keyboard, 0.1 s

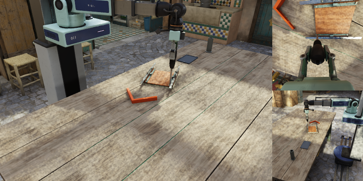R 194 427 1118, -4 99 -10, 32 11 94, 37. Base. Camera 610, 0 50 87, 100 0 0

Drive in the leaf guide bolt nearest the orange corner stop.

> d3 f2 w9 k3 j1 x37
